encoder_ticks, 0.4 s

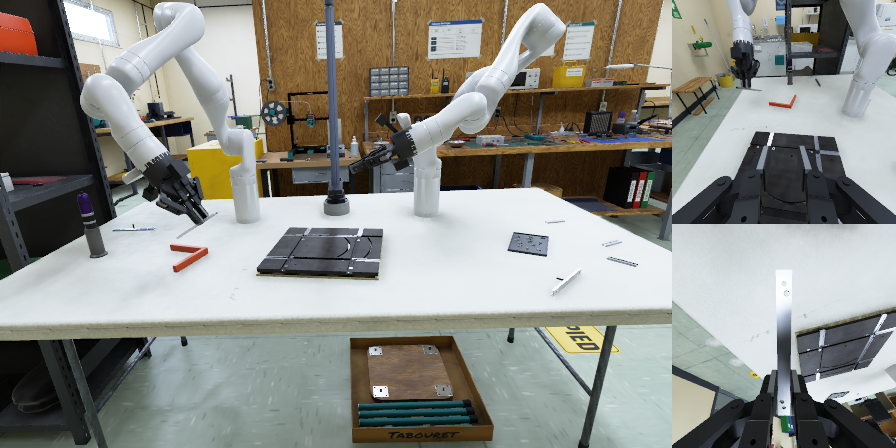R joints -9 37 12 88 -39 72 106, 553 -310 183, 0 52 -85, -94 30 18, 13. L joints -47 48 -64 124 -50 34 131, 400 76 252, 0 -92 -39, -100 1 -3, 30. Camera 1373 41 430, -94 -3 -33, -2 100 -4
1948,2468,2183,3046,1606,2869,3255,13,1512,2597,1324,3457,1482,2432,3543,30

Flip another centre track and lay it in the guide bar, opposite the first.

1885,2436,2104,3145,1473,2930,3402,8,1495,2827,1268,3415,1421,2467,3662,30
